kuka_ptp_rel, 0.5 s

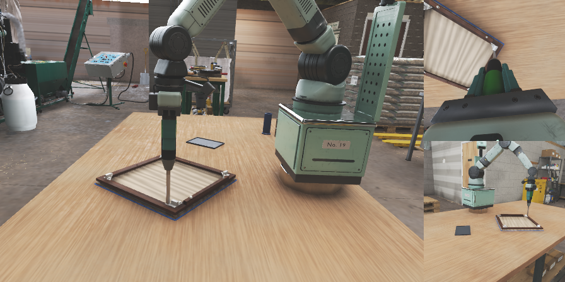R joints -26 41 5 99 -5 40 28, 444 215 187, 0 0 -100, -9 100 0, 35. Camera 373 879 396, -4 -96 -29, -100 3 5

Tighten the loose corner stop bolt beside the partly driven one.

PTP_REL {A1 -0.10, A2 0.23, A3 -0.03, A4 0.11, A5 -0.02, A6 -0.33, A7 0.09}
GRIP(25.1)
